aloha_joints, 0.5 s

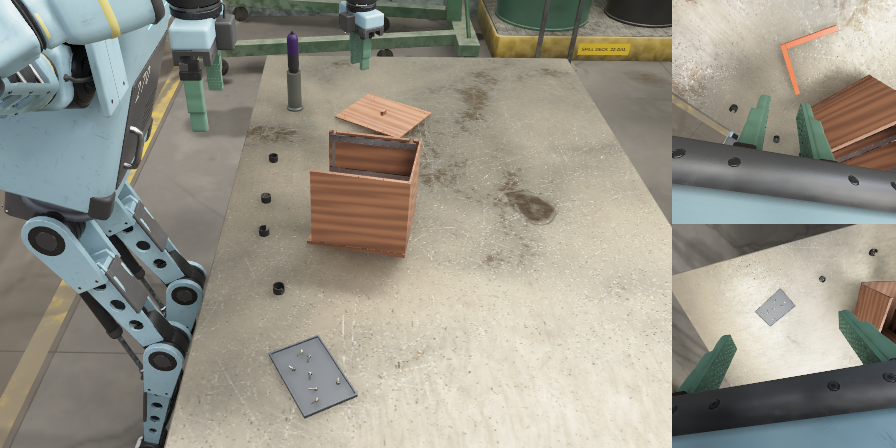R joints 20 112 32 121 -53 104 -138, 298 -378 471, 0 0 -100, 0 100 0, 110. L joints 119 42 -99 96 -82 87 -96, 510 227 269, 0 0 -100, 52 -85 0, 30. Torso joints 468. Base. Camera 491 -1191 881, -2 80 -60, 100 2 0
[2.075, 0.739, -1.734, 1.678, -1.436, 1.516, -1.675, 0.27, 0.346, 1.955, 0.557, 2.112, -0.928, 1.817, -2.411, 1.00, 0.468, 0.000, 0.000, 0.000]

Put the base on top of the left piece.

[1.953, 0.853, -1.797, 1.528, -1.522, 1.396, -1.748, 0.27, 0.339, 1.955, 0.554, 2.114, -0.931, 1.814, -2.411, 1.00, 0.469, 0.000, 0.000, 0.000]
